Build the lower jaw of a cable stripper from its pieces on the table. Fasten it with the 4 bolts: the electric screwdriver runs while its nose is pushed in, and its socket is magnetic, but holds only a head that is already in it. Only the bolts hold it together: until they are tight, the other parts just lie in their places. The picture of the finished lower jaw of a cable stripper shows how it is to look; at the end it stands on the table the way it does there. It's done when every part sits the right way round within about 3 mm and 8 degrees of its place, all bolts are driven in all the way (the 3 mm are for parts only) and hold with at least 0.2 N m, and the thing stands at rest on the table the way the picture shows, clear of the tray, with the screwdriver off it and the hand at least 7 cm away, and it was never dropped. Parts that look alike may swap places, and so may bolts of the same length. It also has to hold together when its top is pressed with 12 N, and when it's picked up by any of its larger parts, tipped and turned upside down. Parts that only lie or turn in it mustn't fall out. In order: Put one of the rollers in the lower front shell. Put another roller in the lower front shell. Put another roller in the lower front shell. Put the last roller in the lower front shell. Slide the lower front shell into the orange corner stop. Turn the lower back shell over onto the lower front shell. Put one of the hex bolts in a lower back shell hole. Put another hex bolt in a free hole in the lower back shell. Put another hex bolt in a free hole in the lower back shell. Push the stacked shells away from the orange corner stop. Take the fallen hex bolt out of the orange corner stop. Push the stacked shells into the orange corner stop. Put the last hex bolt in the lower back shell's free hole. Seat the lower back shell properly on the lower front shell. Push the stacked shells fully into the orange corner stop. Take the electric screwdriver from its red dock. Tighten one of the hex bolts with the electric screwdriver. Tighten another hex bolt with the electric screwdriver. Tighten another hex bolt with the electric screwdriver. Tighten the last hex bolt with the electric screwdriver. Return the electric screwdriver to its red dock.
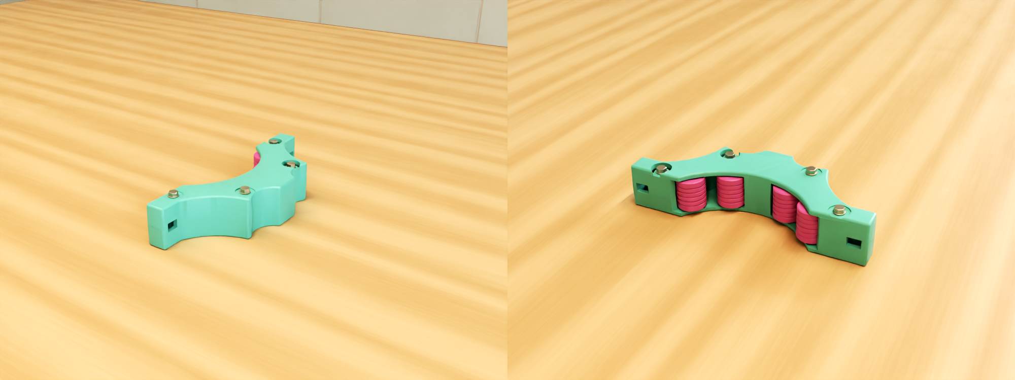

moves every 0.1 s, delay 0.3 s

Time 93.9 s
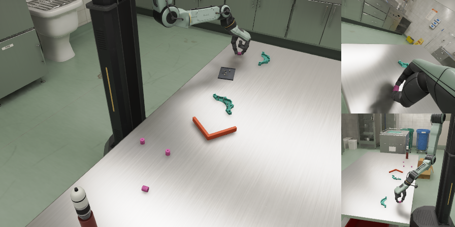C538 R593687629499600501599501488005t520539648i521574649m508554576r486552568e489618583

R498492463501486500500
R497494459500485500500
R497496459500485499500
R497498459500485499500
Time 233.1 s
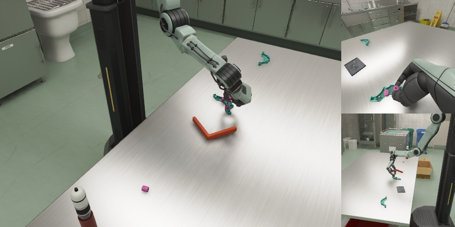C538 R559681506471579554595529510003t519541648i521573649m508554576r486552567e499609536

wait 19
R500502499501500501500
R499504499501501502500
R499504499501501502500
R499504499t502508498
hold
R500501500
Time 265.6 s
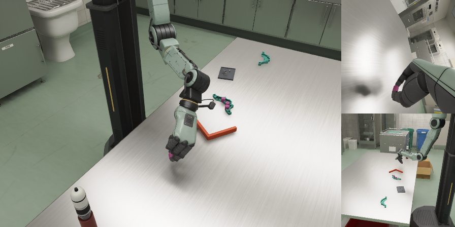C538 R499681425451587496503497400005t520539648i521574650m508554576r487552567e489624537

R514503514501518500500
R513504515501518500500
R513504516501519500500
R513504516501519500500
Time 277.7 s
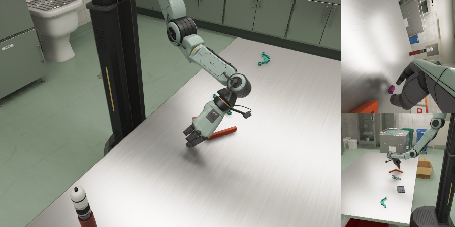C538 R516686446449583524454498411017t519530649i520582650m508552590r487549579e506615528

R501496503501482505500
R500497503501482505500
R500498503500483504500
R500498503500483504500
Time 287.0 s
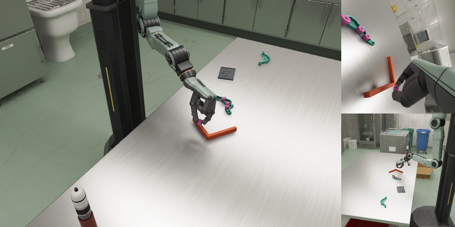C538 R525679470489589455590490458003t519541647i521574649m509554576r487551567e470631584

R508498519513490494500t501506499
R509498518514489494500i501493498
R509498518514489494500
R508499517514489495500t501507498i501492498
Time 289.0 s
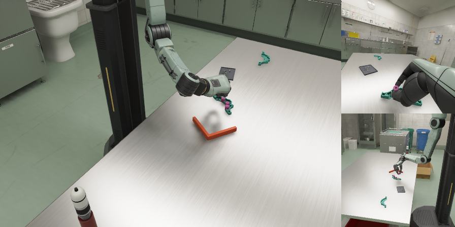C538 R546678514511581558593471523003t519541648i521573649m509554576r487551567e484628547

R502506502
hold
R500501500
hold
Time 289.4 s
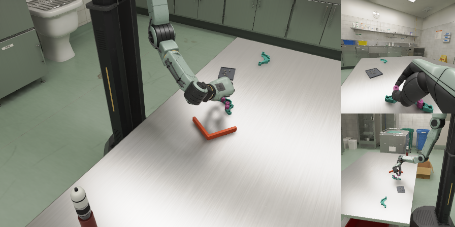C538 R548681517506576565592471527003t519541648i521573649m509554576r487551567e486627544

hold
hold
hold
hold
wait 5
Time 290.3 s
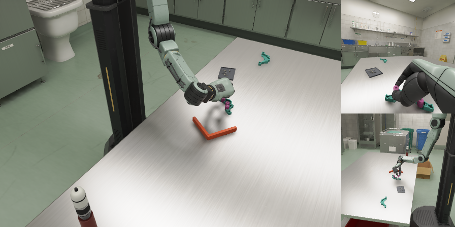C538 R548682517506576564592471527003t519541648i521573649m509554576r487551567e486627544

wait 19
R500502500501499500500
R499504500502499500500
R499504499502499500500
R500503499
R500502499
R499502500
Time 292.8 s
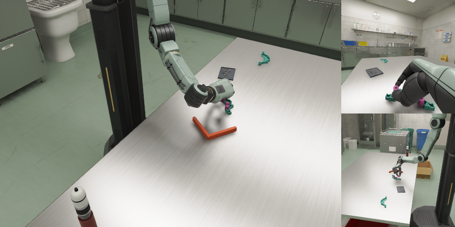C538 R548683517505575566591470527003t519541648i521573649m509554576r487551567e487626542

R499502499
R499502499
R499501500
hold
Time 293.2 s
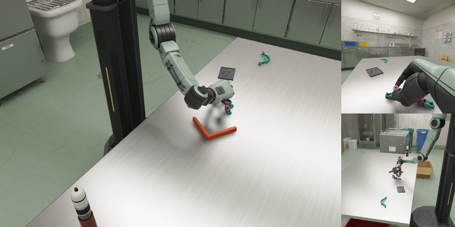C538 R548684517505575566591470527003t519541648i521573649m509554576r487551567e487626542

R500500501
R501500501
R502500501499500503500
R503500501497500507500
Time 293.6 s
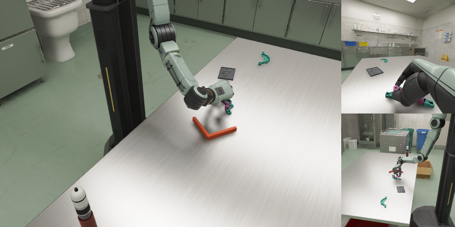C538 R548684517505575566591470527003t519542648i521573649m509554576r487551567e487626542

R504500501496500512500
R504499502495500515500
R503499502494500515500
R503499501495501511500
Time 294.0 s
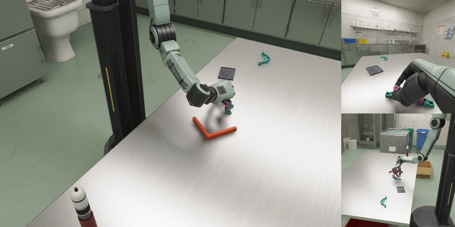C538 R548684517497577563594481528003t519541648i521573649m509554576r487551567e488626543

R501500500498501505500
R500500500500500502500
hold
hold
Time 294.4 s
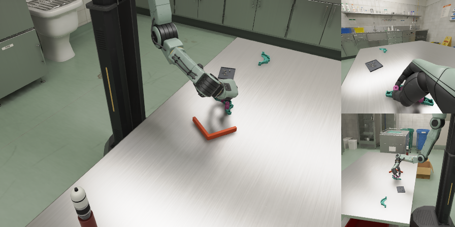C538 R549684518485580558596498528003t519541648i521573649m509554576r487551567e489627545

hold
hold
hold
hold
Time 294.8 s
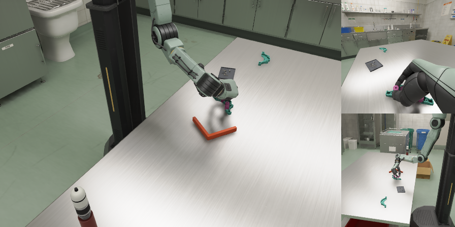C538 R549684518484579558596499528003t519541648i521573649m509554576r487551567e489627545

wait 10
Rt502507498
hold
hold
Rt501507498
hold
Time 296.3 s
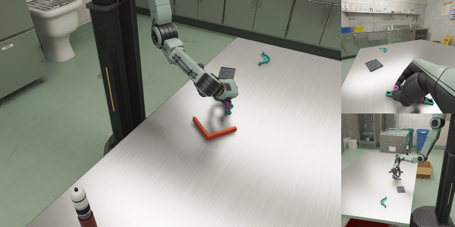C538 R549684518484579558596499528003t520541648i521573649m509554576r487551567e489627545

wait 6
Rt500507498
R500501500
R500502500
R500504501
R500505501
R500504500
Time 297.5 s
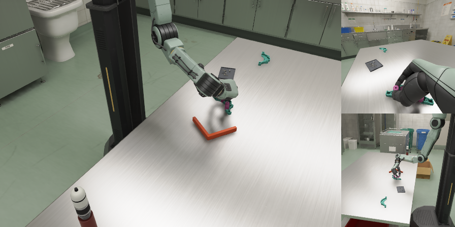C538 R549684518484579558596499528003t519541648i521573649m509554576r487551567e489627545

R500502499
R500501500
hold
hold
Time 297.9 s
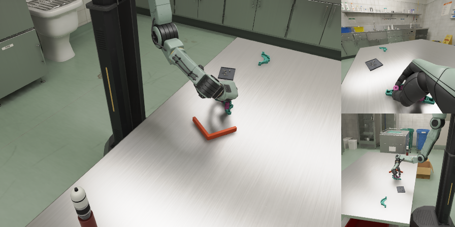C538 R549686518484579559596499528003t519541648i521573649m509554576r487551567e489626545

hold
hold
hold
Rt500503499i500497499
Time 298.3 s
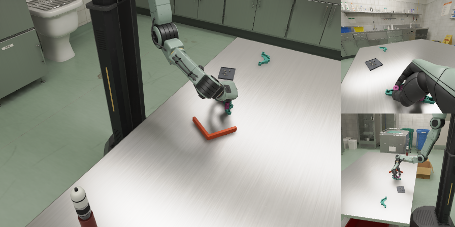C538 R549686518484579558596499528003t519541648i521574649m509554576r487551567e489627545

Rt500499500i500501500
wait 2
Rt500499500i500501500
Rt500498500i499502500
Rt500497500
Rt501496500i500502500m500500502r500499503
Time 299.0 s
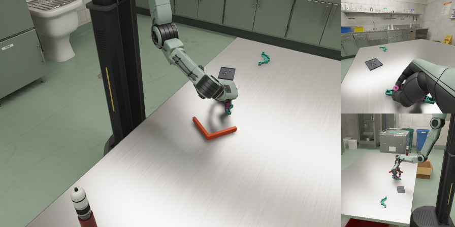C538 R549686518484579558596499528005t519540648i521575650m509554576r487551567e489627545

Rm500498508r500499506
Rt500497500m500499505r500499506
Rm499497506r500499507
Rt500499501m499498505r500499506
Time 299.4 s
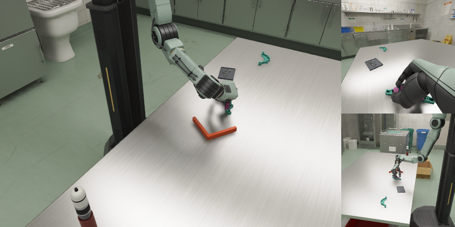C538 R549686518484579558596499528011t520536648i521578650m509553579r487550571e489627545

Ri499501501r500499505
Rm500500503
Rm500501502
hold
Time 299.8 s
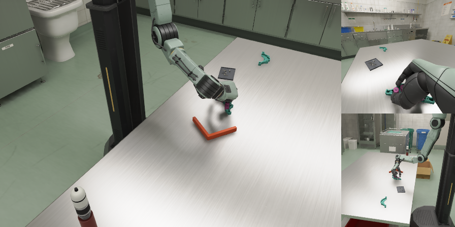C538 R549686518484579558596499528011t519534649i521579650m508550586r487549579e489627545

Rm500501501
Rm500501501
Rm500501501
Rm500501501
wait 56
R500499500
R500494500e500495500
R500487500e500487499
R500480500e500479499
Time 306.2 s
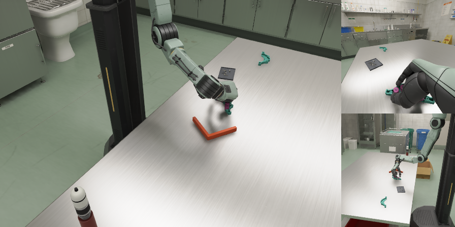C538 R549686518484579558596499528013t519534649i520579651m508552589r487549580e489627545

R500475500e500474499
R500471500e500469499
R500469500e500465499
R500469500e501461499
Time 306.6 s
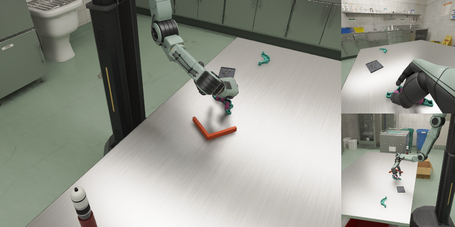C538 R549679518484579559596499528013t519534649i520579651m508552589r487549580e489619545

R500470501e501458499
R500473501e501457499
R500478501e501459499
R499485501e501464498
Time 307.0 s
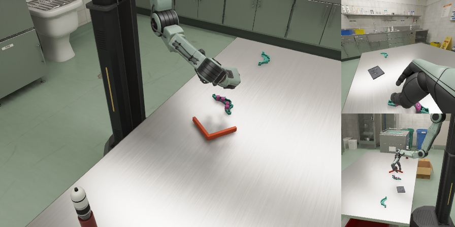C538 R549667517483579559596499529013t519534649i520579651m508552589r487549580e489611545

R499492501e501472498
Re500482499
hold
hold
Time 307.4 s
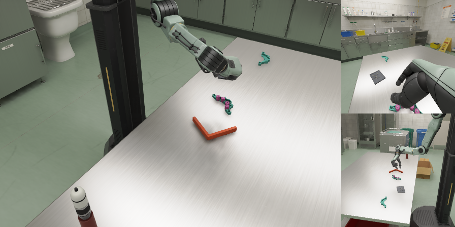C538 R549657518483579559596499529013t519534649i520579651m508552589r487549580e489599545

hold
hold
hold
hold
